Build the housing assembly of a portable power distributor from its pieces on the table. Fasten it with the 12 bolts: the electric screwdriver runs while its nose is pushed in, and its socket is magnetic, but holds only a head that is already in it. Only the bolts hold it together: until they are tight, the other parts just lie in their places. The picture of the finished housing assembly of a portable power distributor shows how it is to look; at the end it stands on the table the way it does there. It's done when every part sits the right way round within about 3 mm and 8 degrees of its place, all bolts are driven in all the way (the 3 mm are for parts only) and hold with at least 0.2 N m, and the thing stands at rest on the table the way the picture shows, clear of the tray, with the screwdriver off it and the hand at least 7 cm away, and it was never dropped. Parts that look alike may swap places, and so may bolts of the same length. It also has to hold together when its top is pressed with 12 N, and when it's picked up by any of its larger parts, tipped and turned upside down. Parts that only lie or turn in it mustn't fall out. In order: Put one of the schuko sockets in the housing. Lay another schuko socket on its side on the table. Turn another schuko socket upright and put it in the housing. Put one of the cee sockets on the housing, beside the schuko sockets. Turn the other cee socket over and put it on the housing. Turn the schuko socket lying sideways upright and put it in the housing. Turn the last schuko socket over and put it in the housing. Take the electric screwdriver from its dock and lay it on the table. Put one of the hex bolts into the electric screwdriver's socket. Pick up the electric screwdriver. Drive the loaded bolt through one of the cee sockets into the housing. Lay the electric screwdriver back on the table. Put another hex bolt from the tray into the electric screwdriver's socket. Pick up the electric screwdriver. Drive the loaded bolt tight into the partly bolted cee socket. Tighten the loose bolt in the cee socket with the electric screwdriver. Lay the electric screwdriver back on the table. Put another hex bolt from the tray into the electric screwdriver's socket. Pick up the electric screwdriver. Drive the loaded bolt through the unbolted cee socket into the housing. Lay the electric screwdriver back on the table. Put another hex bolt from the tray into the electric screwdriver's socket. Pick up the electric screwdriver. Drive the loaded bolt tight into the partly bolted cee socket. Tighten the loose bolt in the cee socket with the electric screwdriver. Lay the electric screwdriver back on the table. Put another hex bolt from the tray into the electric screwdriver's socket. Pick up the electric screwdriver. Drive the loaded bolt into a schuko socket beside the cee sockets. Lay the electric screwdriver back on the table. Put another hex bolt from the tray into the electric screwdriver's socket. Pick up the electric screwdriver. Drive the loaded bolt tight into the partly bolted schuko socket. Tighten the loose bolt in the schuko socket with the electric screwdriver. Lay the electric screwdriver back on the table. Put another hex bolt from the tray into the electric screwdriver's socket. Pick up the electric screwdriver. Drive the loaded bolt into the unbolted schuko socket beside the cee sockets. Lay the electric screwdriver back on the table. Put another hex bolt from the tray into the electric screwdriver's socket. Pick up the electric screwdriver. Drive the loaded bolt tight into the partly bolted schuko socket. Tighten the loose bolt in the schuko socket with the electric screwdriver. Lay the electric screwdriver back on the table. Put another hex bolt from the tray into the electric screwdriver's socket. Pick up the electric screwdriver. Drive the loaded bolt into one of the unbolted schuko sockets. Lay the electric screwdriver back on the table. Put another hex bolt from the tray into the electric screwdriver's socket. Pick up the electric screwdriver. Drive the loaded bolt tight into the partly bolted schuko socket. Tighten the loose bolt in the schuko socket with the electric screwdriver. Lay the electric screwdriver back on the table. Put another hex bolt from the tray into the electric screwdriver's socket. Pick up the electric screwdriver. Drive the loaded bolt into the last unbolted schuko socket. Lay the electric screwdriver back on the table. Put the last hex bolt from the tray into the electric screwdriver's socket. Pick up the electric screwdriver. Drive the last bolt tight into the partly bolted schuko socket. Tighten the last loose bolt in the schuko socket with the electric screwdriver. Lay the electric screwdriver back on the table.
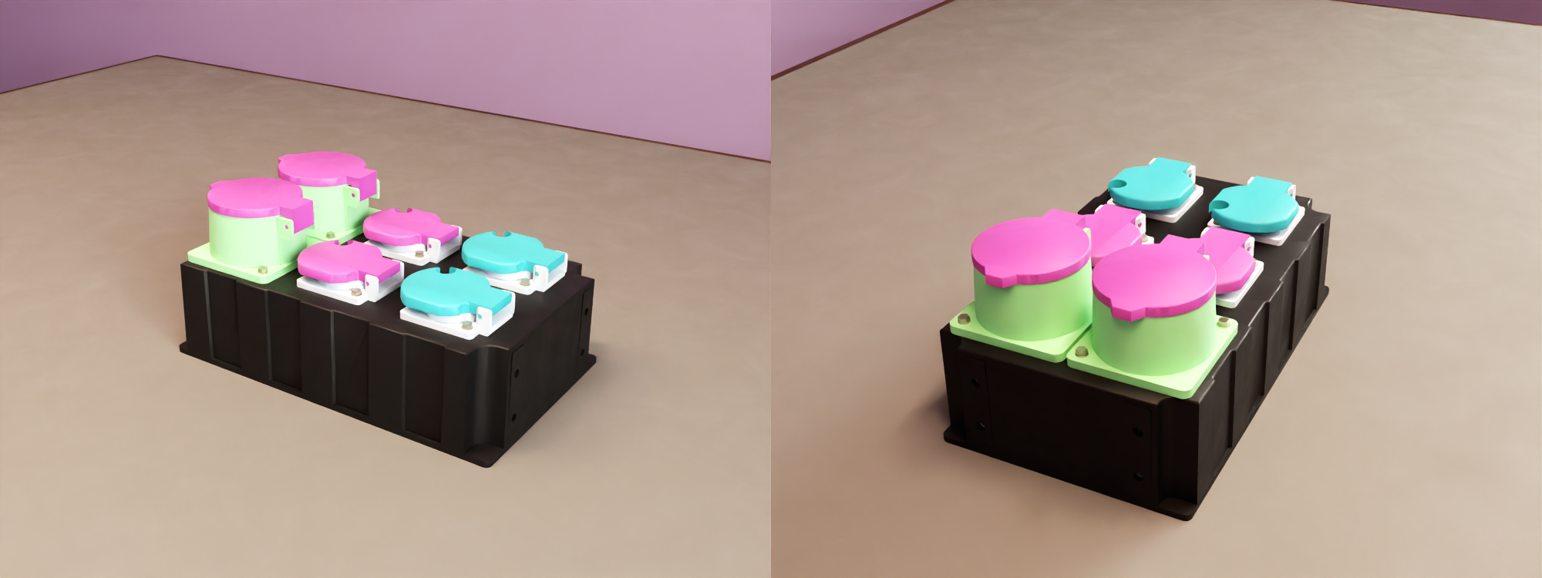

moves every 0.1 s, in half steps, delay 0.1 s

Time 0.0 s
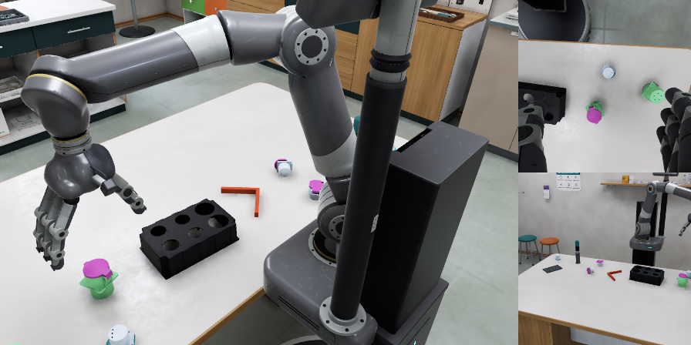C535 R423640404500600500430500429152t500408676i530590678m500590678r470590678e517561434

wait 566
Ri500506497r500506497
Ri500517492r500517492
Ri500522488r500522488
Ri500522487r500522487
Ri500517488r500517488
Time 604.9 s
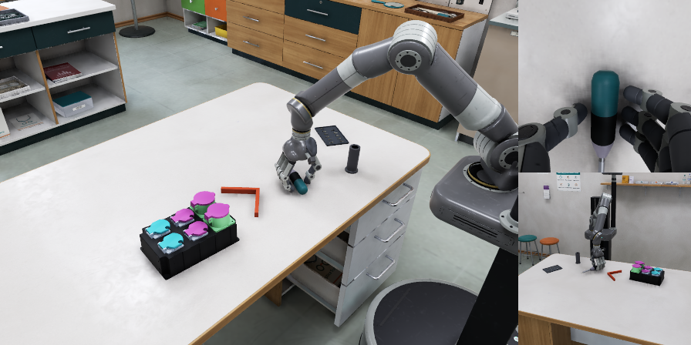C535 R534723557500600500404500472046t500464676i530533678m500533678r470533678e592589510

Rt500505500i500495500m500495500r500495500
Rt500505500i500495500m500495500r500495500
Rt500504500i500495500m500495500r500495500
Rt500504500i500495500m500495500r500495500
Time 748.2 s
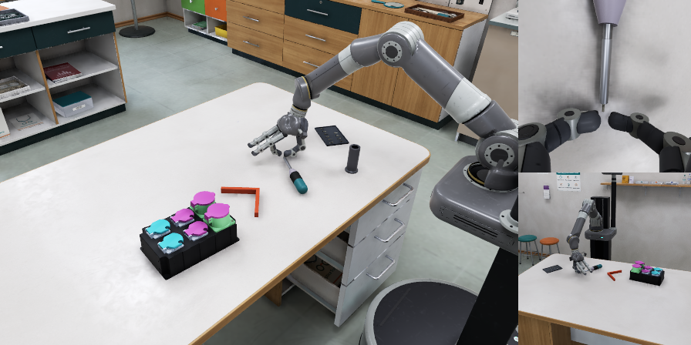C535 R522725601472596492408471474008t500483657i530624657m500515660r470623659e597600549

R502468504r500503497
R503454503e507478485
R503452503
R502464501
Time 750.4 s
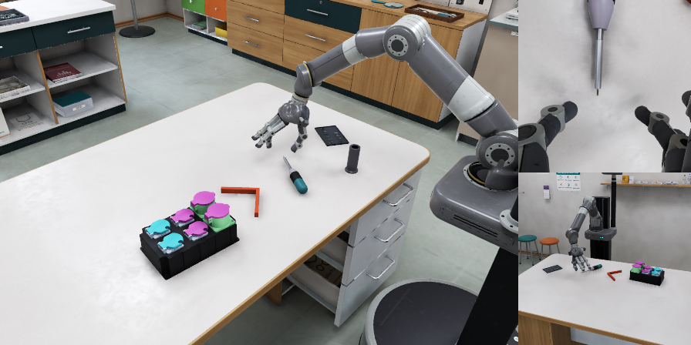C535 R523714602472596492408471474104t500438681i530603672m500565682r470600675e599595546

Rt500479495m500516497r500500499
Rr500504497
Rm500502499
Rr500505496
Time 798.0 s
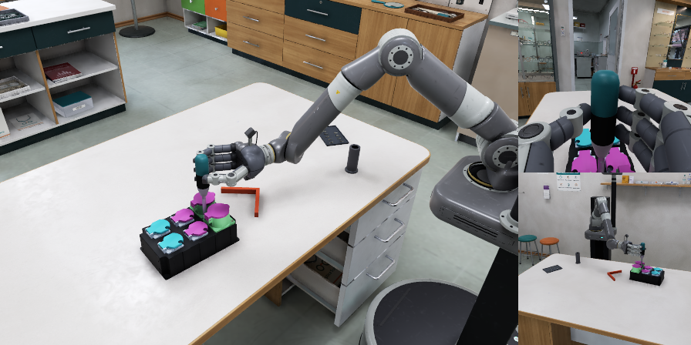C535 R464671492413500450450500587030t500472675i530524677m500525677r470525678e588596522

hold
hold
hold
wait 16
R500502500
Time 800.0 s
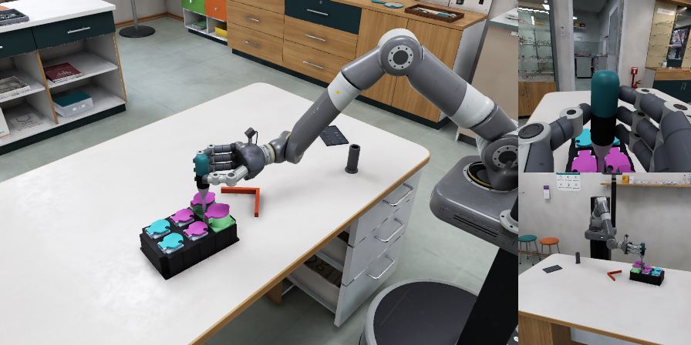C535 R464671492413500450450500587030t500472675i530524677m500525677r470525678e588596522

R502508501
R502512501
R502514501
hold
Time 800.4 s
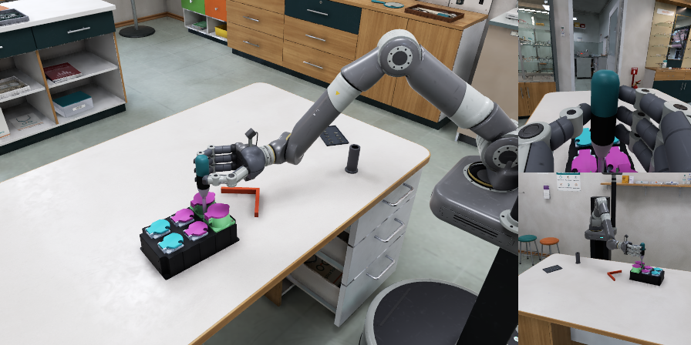C535 R464671493413499450450500587030t500472675i530524677m500525677r470525678e588597522

R502512501
R500514500
R500514500
R500516500
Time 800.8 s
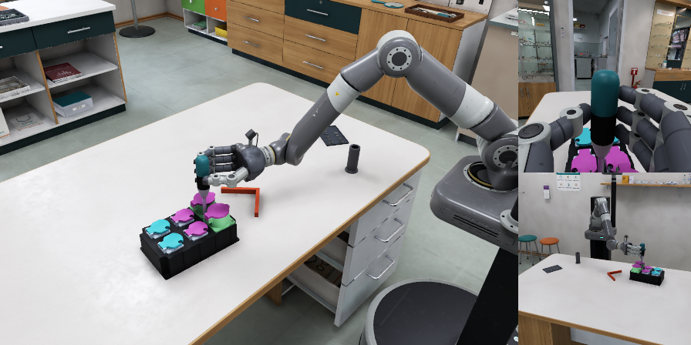C535 R464672493413499450450500587030t500472675i530524677m500525677r470525678e587597522

hold
R502518501
hold
hold
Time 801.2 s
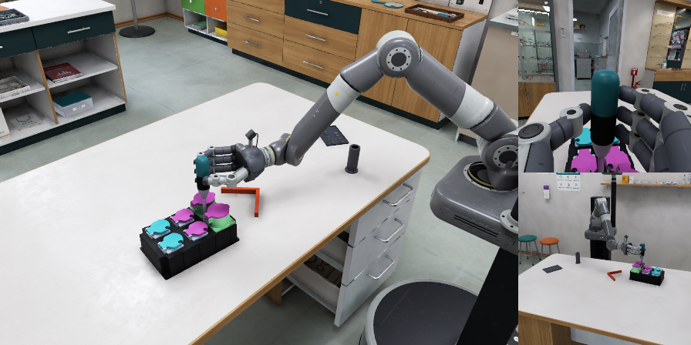C535 R464672493413498450450500587030t500472675i530525677m500525677r470525678e587598522

hold
R500518500
hold
hold
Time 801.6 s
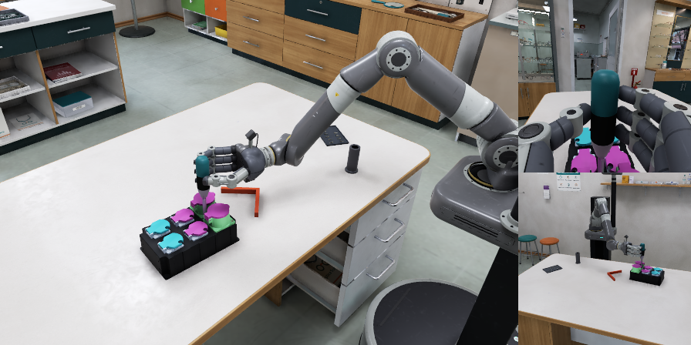C535 R464672493413498450450500587030t500472675i530525677m500525677r470525678e587598523

hold
hold
hold
hold
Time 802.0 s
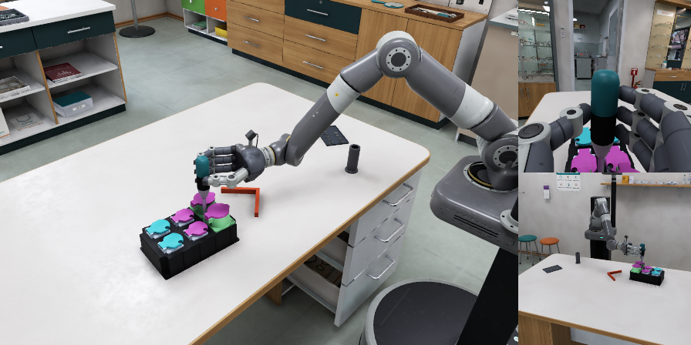C535 R464672493413498450450500587030t500472675i530525677m500525677r470525678e587598523

hold
hold
hold
hold
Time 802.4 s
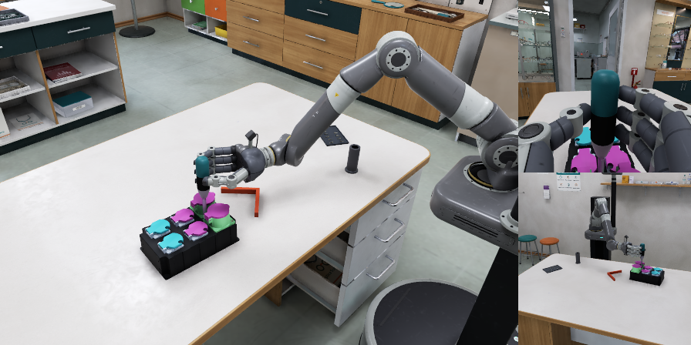C535 R464672493413498450450500587030t500472675i530525677m500525677r470525678e587598523

Re500506521
hold
R502516501
hold
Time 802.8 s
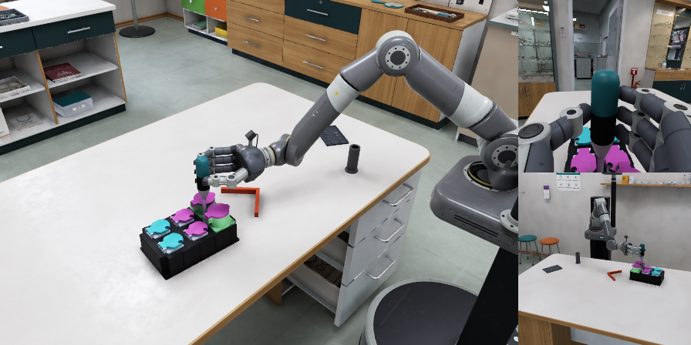C535 R464673493413498450450500587030t500472675i530525677m500525677r470525678e587598525

hold
R500518500
R500516500
hold
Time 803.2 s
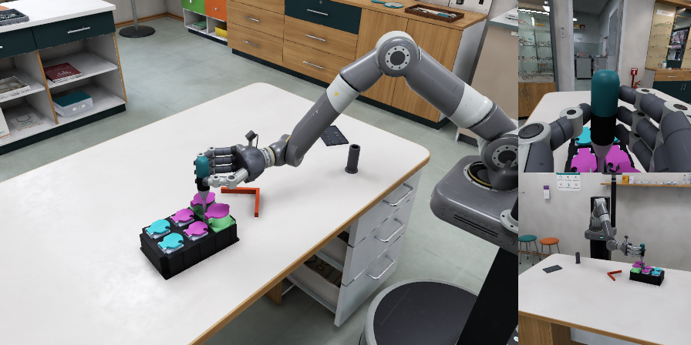C535 R464673493413498450450500587030t500472675i530525677m500525677r470525678e587598525

hold
R503518500
hold
R500518500
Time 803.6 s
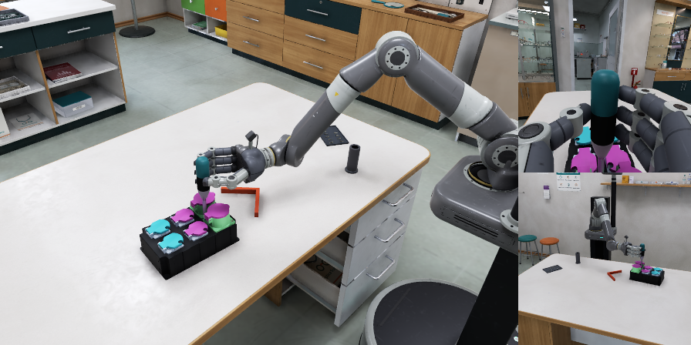C535 R464673493413498450450500587030t500472675i530525677m500525677r470525678e587598525

hold
Ri500485495r500485495
Rr500486495
hold
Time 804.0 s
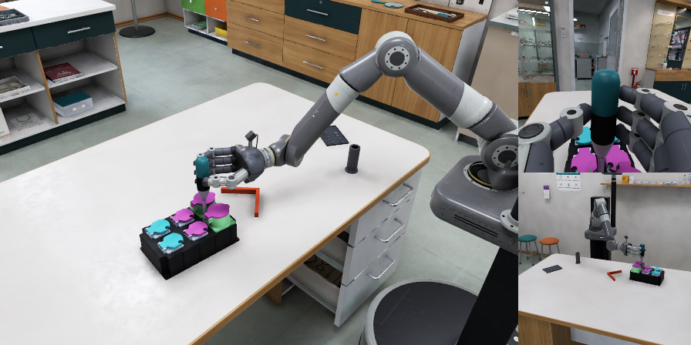C535 R464673493414498450450500586030t500472675i530525678m500525678r470525678e587599525

hold
Ri500486495m500487496
hold
hold
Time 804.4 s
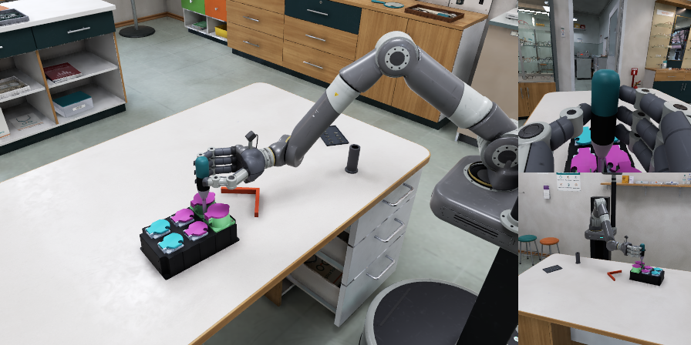C535 R464673493414498450450500587030t500472675i530525678m500525678r470525678e587599525

Re498506509
hold
R500506500
R498466499
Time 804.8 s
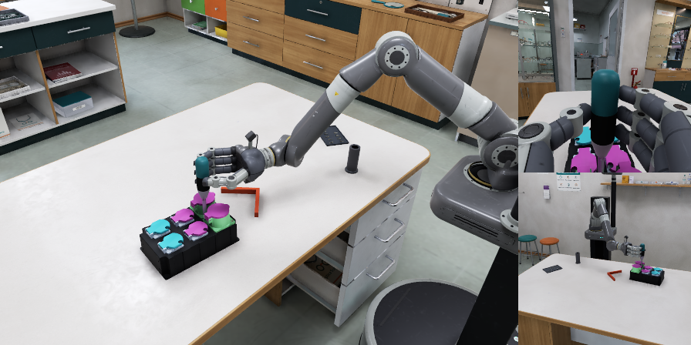C535 R464673493414498450450500587030t500472675i530525678m500525678r470525678e587599526

R497430500
R498438499
R501474498
hold
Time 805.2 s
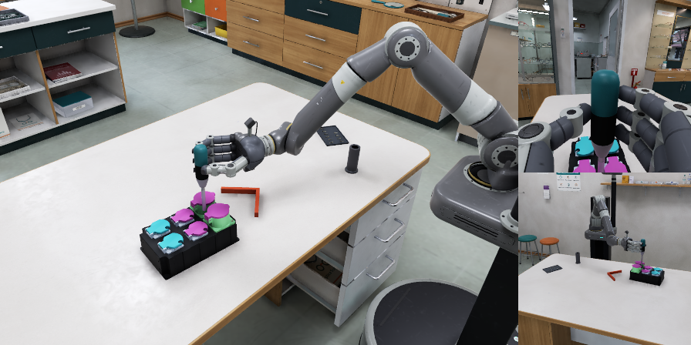C535 R464663492414500450450500586030t500472675i530525678m500525678r470525678e592592525

Rr500487496
R502496501
hold
hold
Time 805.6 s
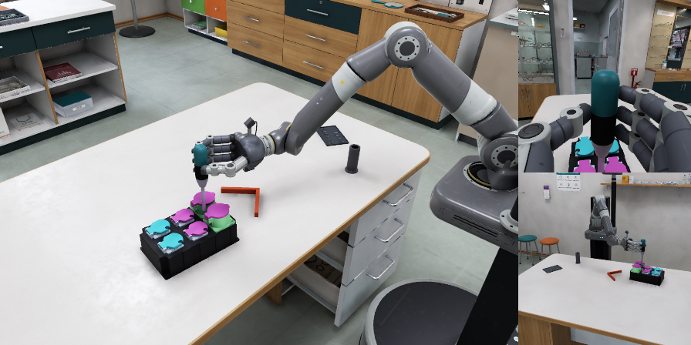C535 R463663492413500450450500587030t500472675i530525678m500525678r470525678e592592525

hold
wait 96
R502494501
R504486501
R513478500
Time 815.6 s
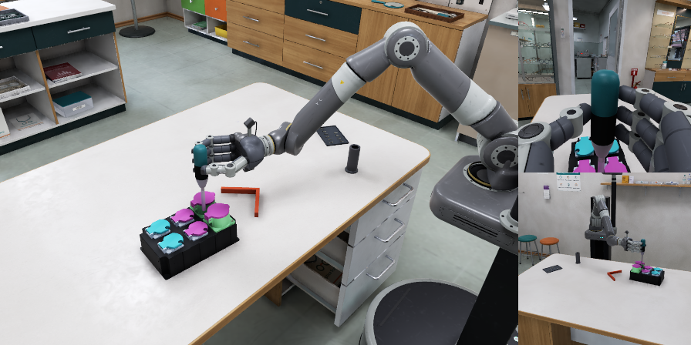C535 R463663492414500450450500587030t500472675i530525678m500525678r470525678e592592525

R530470499
R548468496
R565476491
R571490489
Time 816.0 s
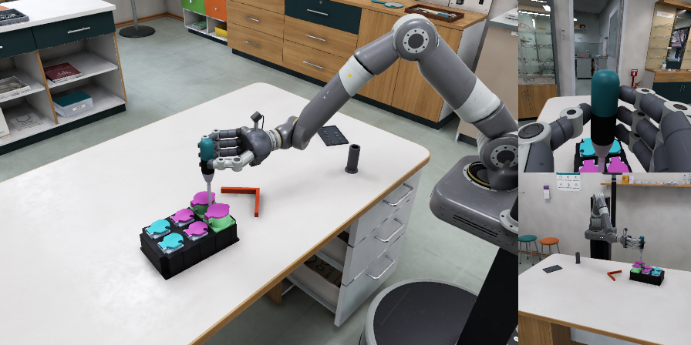C535 R471657492413500450450500587030t500472675i530525678m500525678r470525678e599583523

R560504490
R542514493500498500500
R519518495
R507514498
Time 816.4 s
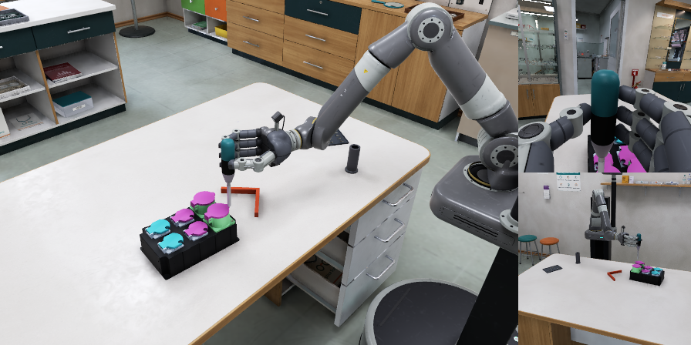C535 R482658490413500450450500587030t500472675i530525678m500525678r470525678e603580523

hold
R500500500
hold
hold
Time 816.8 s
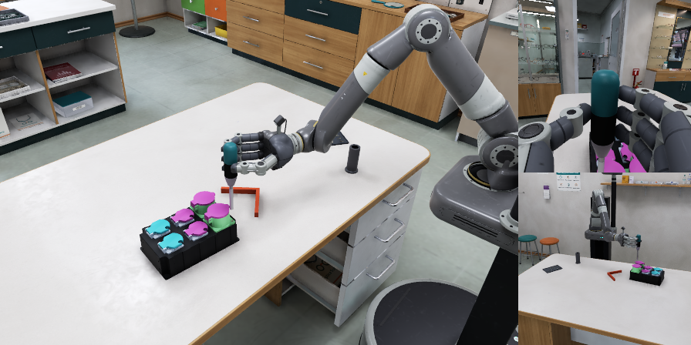C535 R483660490414500450450500586030t500472675i530525678m500525678r470525678e602581524

hold
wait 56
R503502500
R504510501
R503520503
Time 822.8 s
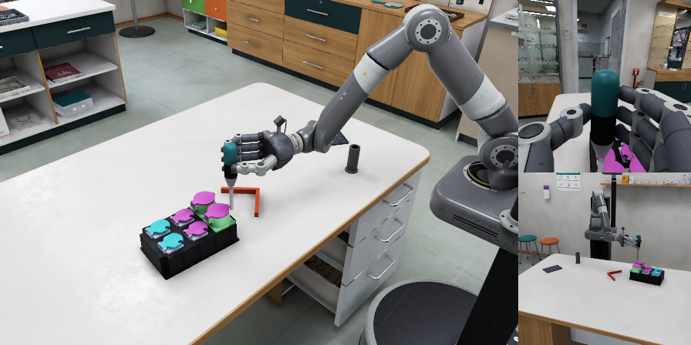C535 R483661490414500450450500586030t500472675i530525677m500525678r470525678e602581524

R503530503
R502530501
R500524500
R499516502
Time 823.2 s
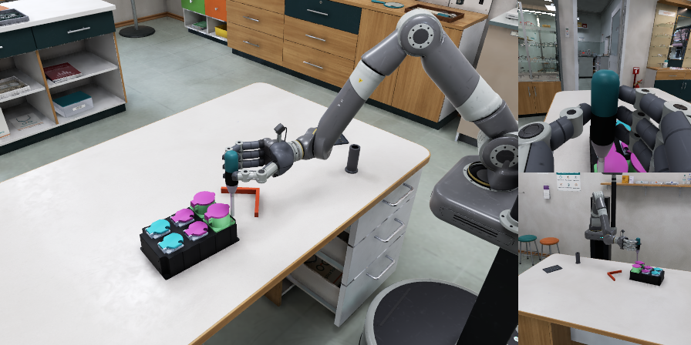C535 R484667490414500450450500586030t500472675i530525677m500525678r470525678e599585525

R502514501
R502512501
R500510500
R500508500
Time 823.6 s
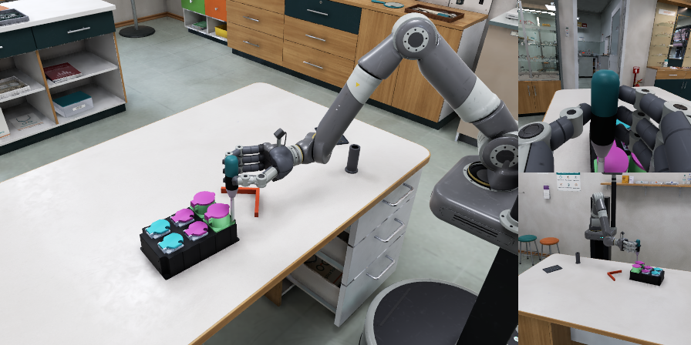C535 R483670491414500450450500586030t500472675i530525677m500525678r470525678e597587526

R502506501
R502506501
hold
hold
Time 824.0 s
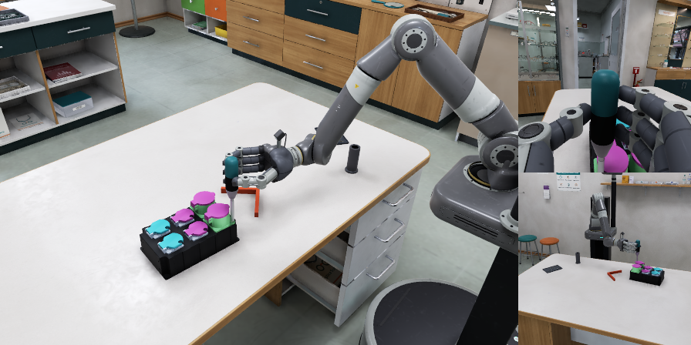C535 R483671491414499450450500586030t500472675i530525677m500525678r470525678e596588526

R500504500501500498500
hold
hold
hold
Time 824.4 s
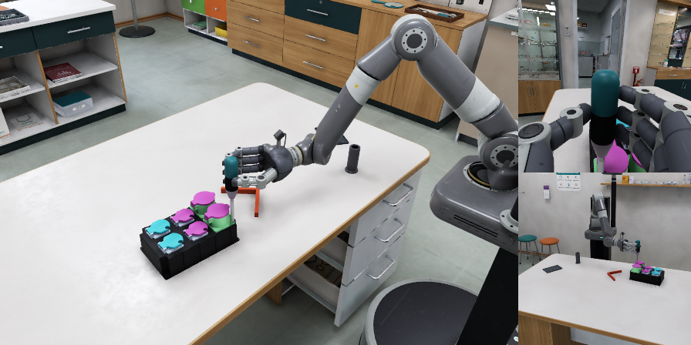C535 R483671491414500450450500586030t500472675i530525677m500525678r470525678e596588526

hold
hold
hold
hold
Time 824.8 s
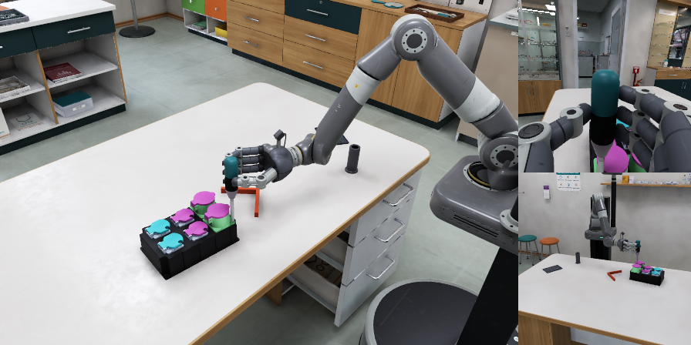C535 R483671491414500450450500586030t500472675i530525677m500525678r470525678e596588526

R503508503
R503512503
hold
R502510501t500524491
